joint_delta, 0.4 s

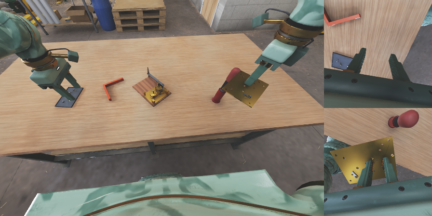R joints 130 70 -102 120 -116 121 -29, 417 -324 262, 0 0 -100, 61 -79 0, 25. L joints 98 61 -81 106 130 -119 -5, 491 319 182, 0 0 -100, -100 1 0, 54. Torso joints 248. Base. Camera 175 -6 508, 54 -5 -84, -9 -100 0

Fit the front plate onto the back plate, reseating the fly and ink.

R501500501498502501498475 L493478503497494501479457 B500500500
